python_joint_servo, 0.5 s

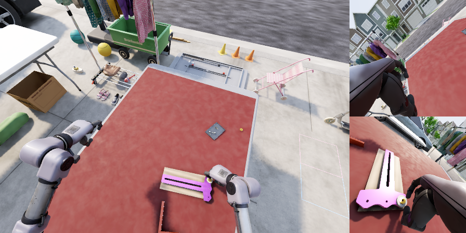R joints -15 3 113 30 -72 -49, 354 -204 798, 0 0 -100, 68 73 0, 9, tips 15 30 108, 22 63 109, 5 44 74, -11 40 66, -27 37 60. L joints 0 38 122 38 -63 -1, 509 361 1027, 26 0 -97, -91 34 -24, 26, tips 15 -18 108, 23 -75 110, 5 -43 74, -11 -40 66, -27 -37 60. Torso joints 528. Base. Head 0 58. Camera 229 0 1627, 53 0 -85, 0 -100 0
right.servo_j([-0.267, 0.049, 1.966, 0.518, -1.250, -0.850])
right.gripper.move(0.009)
right.move_thumb(0.015, 0.030, 0.108)
right.move_index(0.022, 0.063, 0.109)
right.move_middle(0.005, 0.044, 0.074)
right.move_ring(-0.011, 0.040, 0.066)
right.move_little(-0.027, 0.037, 0.060)
left.servo_j([0.000, 0.665, 2.122, 0.661, -1.105, -0.019])
left.gripper.move(0.026)
left.move_thumb(0.015, -0.018, 0.108)
left.move_index(0.023, -0.075, 0.110)
left.move_middle(0.005, -0.043, 0.074)
left.move_ring(-0.011, -0.040, 0.066)
left.move_little(-0.027, -0.037, 0.060)
torso.move(0.528)
base.move(0.000, 0.000, 0.000)
head.move(-0.001, 1.012)

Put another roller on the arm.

right.servo_j([-0.290, 0.109, 2.026, 0.573, -1.283, -0.835])
right.move_thumb(0.016, 0.030, 0.108)
left.servo_j([-0.001, 0.664, 2.123, 0.660, -1.106, -0.019])
left.gripper.move(0.027)
left.move_thumb(0.016, -0.018, 0.108)
left.move_index(0.024, -0.075, 0.109)
head.move(0.001, 1.012)
